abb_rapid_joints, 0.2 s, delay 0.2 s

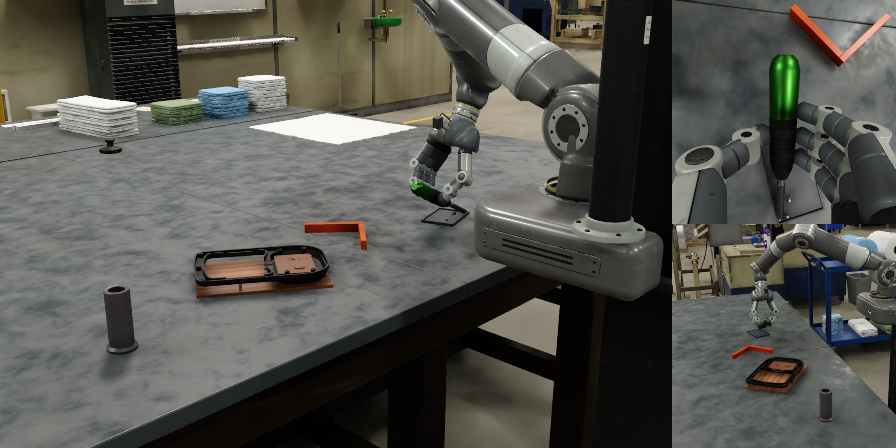R joints 5 59 -50 86 31 101 -106, 570 -249 81, 4 46 -89, 100 3 6, 24, tips 0 -26 175, 30 21 178, 0 22 178, -30 22 178. Torso joints 704. Base. Camera -534 1065 542, 70 -64 -30, -68 -73 -1
MoveAbsJ [5.2,59.0,-50.1,86.1,30.7,101.4,-106.3], vmax, fine, tool0;
g_MoveTo 24.1;
Set_thumb [0.0,-25.9,175.4];
Set_index [30.3,21.0,177.8];
Set_middle [0.0,21.6,177.8];
Set_ring [-30.3,22.0,177.8];
Set_torso [704.2];
Set_base [0.0,0.0,0.0];

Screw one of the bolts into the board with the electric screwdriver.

MoveAbsJ [7.2,55.3,-49.2,95.9,43.5,96.5,-113.4], vmax, fine, tool0;
g_MoveTo 9.3;
Set_thumb [0.0,-3.8,167.2];
Set_index [30.3,9.4,173.8];
Set_middle [0.0,9.5,173.7];
Set_ring [-30.3,9.2,173.5];
Set_torso [705.1];
